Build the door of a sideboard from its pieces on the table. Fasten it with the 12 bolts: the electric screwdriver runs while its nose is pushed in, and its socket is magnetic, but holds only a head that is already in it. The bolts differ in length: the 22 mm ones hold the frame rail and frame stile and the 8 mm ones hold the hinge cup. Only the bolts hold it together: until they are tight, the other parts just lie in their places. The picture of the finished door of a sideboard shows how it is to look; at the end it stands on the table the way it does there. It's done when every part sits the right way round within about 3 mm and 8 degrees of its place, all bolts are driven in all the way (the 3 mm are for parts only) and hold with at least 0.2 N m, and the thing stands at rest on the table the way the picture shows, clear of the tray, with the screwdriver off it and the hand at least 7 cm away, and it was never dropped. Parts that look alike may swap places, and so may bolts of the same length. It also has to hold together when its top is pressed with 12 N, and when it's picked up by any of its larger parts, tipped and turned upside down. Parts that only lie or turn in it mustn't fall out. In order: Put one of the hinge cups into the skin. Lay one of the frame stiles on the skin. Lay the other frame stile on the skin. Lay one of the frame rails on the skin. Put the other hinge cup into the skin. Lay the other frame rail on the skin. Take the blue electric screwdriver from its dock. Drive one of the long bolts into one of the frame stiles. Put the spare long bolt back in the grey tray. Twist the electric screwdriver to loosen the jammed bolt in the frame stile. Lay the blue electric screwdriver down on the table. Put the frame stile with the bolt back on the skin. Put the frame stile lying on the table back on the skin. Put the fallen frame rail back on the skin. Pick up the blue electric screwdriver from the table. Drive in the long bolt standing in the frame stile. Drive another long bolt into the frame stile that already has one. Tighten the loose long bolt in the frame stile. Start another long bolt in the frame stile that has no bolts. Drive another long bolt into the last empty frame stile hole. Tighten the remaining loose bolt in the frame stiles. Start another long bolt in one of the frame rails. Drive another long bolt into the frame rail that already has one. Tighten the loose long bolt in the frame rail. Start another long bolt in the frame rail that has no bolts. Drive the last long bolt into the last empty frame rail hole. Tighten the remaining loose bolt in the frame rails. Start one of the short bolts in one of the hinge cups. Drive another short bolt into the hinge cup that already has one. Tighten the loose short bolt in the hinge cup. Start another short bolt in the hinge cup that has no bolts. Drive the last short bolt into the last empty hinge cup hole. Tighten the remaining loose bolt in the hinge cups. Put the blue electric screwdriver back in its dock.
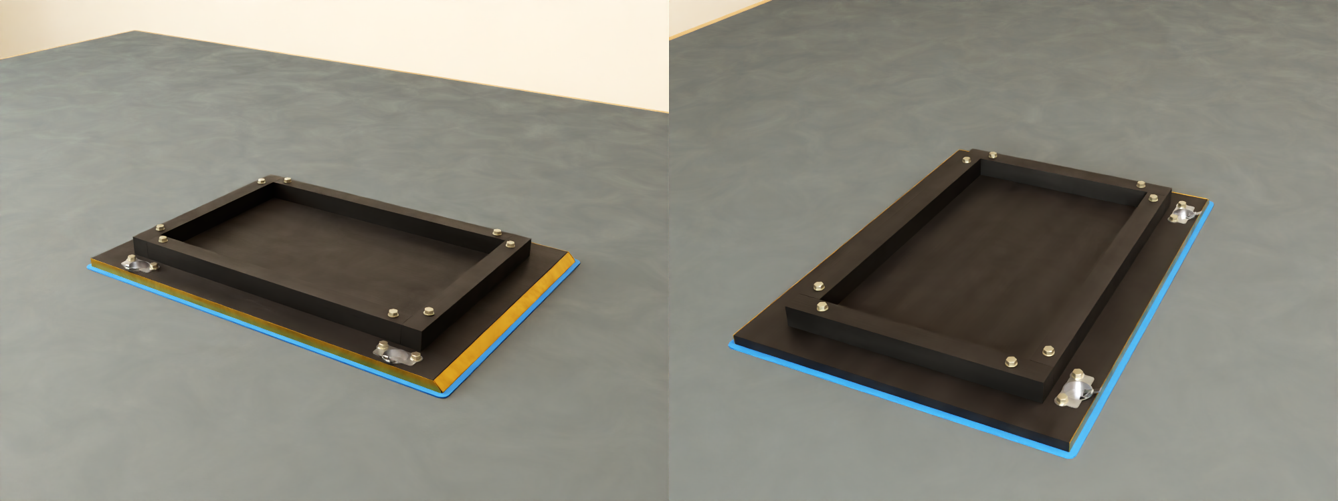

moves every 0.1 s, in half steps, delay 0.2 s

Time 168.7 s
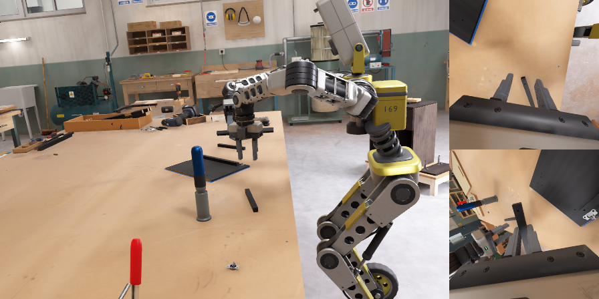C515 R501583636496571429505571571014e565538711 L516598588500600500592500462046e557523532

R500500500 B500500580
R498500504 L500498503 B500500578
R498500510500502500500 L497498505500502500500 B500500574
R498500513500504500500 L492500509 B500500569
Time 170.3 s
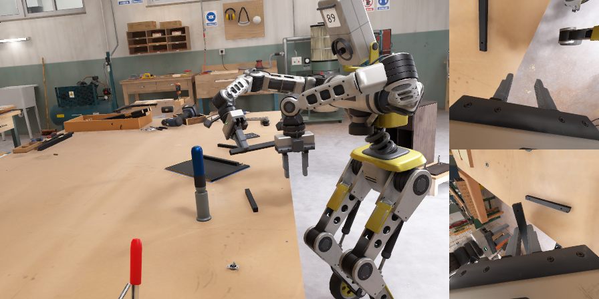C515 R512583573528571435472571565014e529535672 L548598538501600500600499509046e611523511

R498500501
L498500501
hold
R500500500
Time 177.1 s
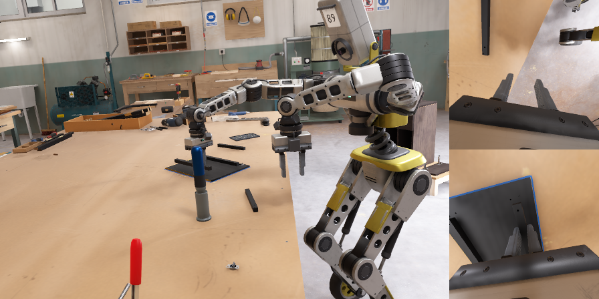C515 R469616638500600500428500431014e528546678 L546597539501600500600499508046e610523512

R499516498498500501500
R500512500
R501510502
R500508500
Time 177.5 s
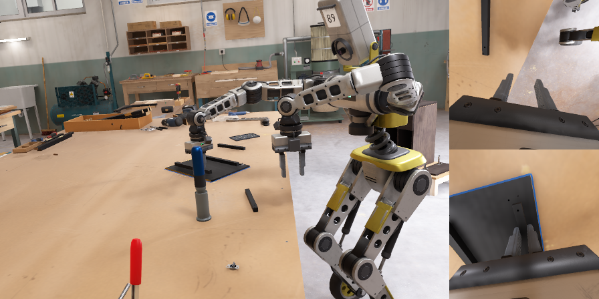C515 R469620638500600499428500431014e528548677 L546597539501600500600499508046e610523512

R500508500
R500506500
hold
R502504499
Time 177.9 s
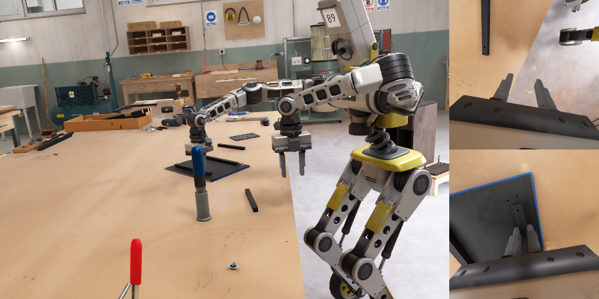C515 R469622639500600499428499431014e527549677 L546597539501600500600499508046e610523512

R502504499
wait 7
R502504499499500498520
R502502499
R500500500
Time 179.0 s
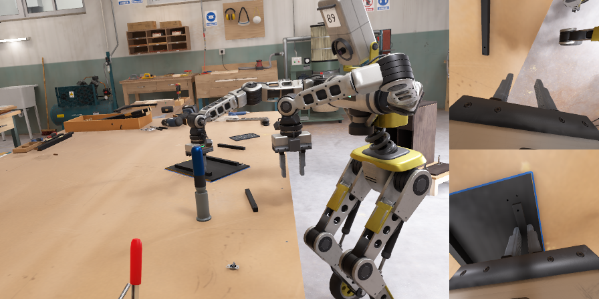C515 R469622639499600499428499431014e527549677 L546597539501600500600499508046e610523512

hold
hold
hold
hold
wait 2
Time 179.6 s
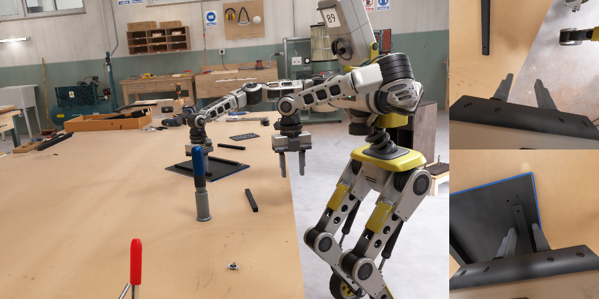C515 R469622639500600499428499431034e527550677 L546597539501600500600499508046e610523512

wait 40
R500496500 L497502503
R500486500 L489504512
R500474500 L474508525
R500458500 L457514542
R500446500 L442518555
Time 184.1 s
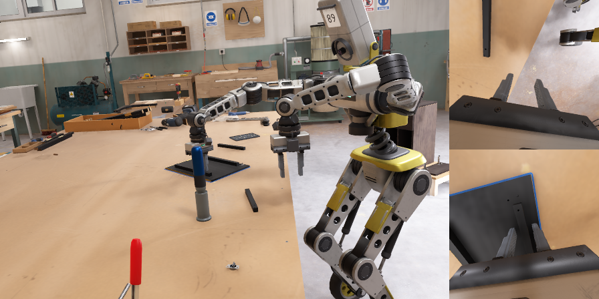C515 R469620639500600499428499431034e528549678 L545598541501600500600499508046e608523512

R500442500 L432522565500498500500
R500450500 L426522570
R500466500 L425522573
R499480498 L428522570e437526573
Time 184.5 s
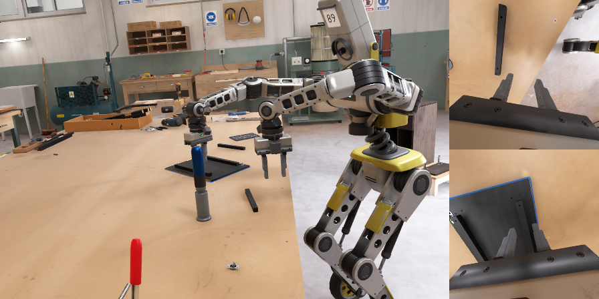C515 R469609639500600499428499431034e528544679 L532602553501600500600499509046e595526521

R500492500 L435520562
L445516550
L464512534501498502500
L479506518
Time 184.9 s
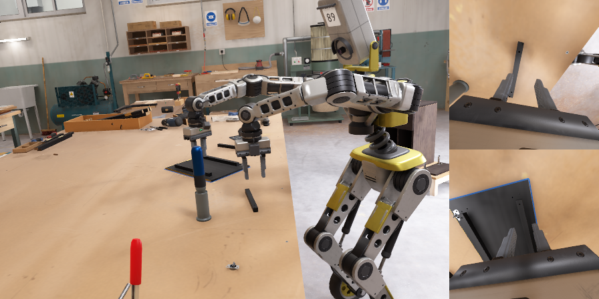C515 R469605639500600499428499431034e528541679 L517606567502600500600498509046e581532537

hold
hold
L500500500
hold
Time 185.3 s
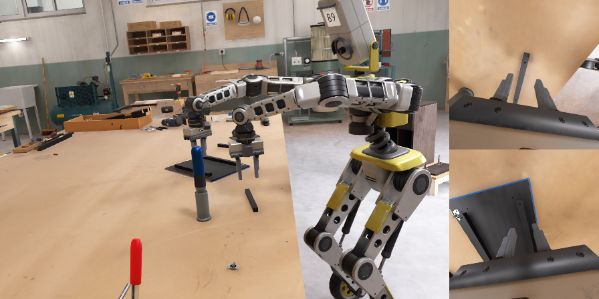C515 R469606639500600499428499431034e528541679 L514608570501600500600499510046e577535543

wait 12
L499506493
L501516483
L502530469
L502540459
L500544457
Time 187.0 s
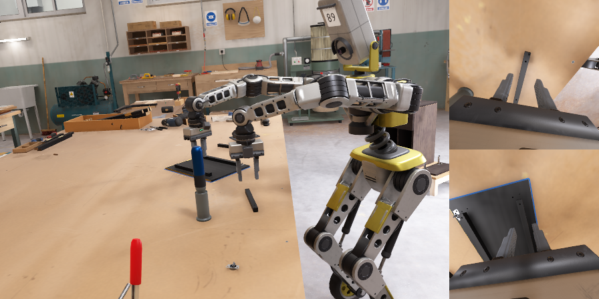C515 R469606639500600499428499431034e528541679 L513609569501600500600499510046e578536542

L501544467
L501536480
L501530492
L499522498
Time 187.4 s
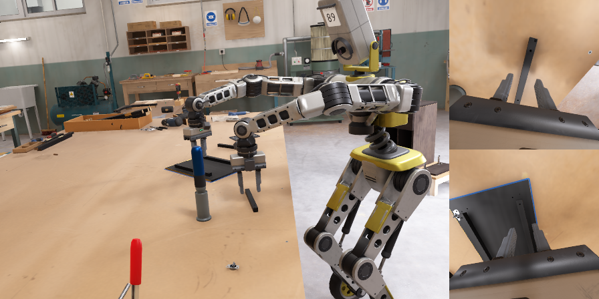C515 R469606639500600499428499431034e528541679 L514618561501600500600499510046e578541538

L500516503
L500508503
hold
hold
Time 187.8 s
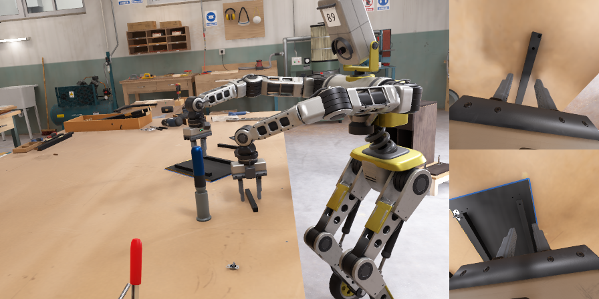C515 R469606639500600499428499431034e528541679 L514623560501600500600499510046e578544539

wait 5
L499500498498500501460
L499500498500500500460
L500500500500500500460
hold
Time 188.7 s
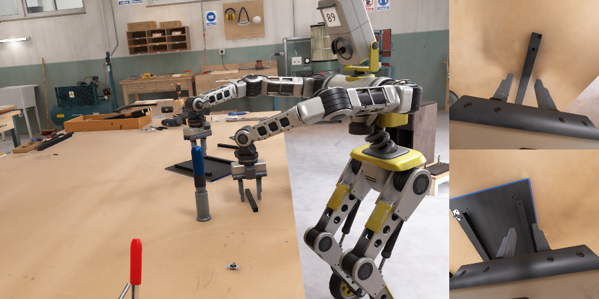C515 R469606639500600499428499431034e528541679 L514623560500600500600500510041e578544539

hold
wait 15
R503500500502502499511 L500498500
R513498499505508496500 L500490500
R524496500508516491500 L500476500
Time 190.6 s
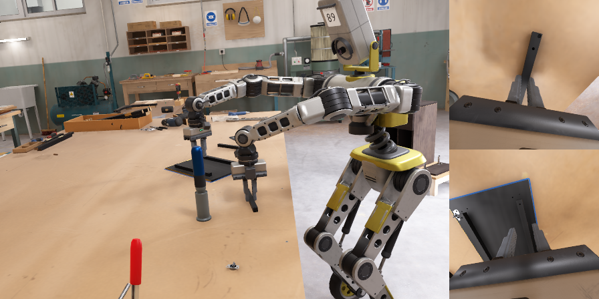C515 R469606639500600499428499431034e528541679 L514623560500600500600500510014e578544539

R544494499513528481500 L502454499
R564492497518540471500 L504440499500498497500
R581488493520548465500 L514438501501488489500
R590484488520554459500 L526448506504476480500
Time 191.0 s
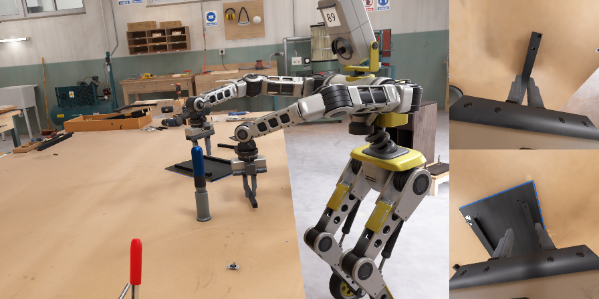C515 R474605639508600504420509440045e528540678 L514618560500600500600500510014e579541538

R591482482516556454500 L543462513509462468500e498488510
R588482477512558453500 L557474517514450458500
R586478468506558452500 L562480520519444455500
R581476459501556452500e501512520 L564484522523442456500
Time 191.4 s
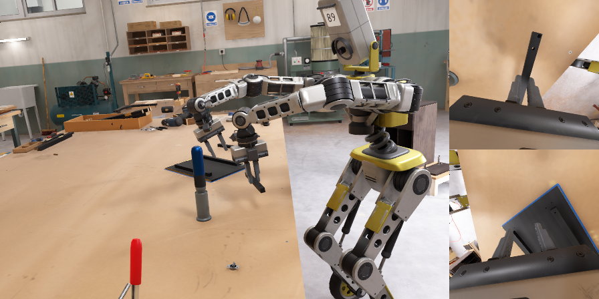C515 R492602636538592509411539476045e528541675 L519607561514599505595486526014e579537538

R573472447495556451500 L563482524530442458500e520516459
R563470435491558453500 L560480527534442460500
R549468426485558455500 L556474528536442466500
R534470417479558455500 L550472531540442470500
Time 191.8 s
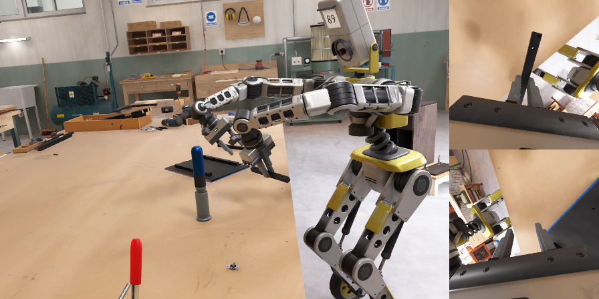C515 R509597628567573488428568512045e528544678 L533603566537588532568452556014e582540534

R516468412475558456500 L537462534544440475500
R501468409472560461500 L519458537548440479500
R485470410467560465500 L492456536551440485500
R474472412464558468500 L467458532550440491500
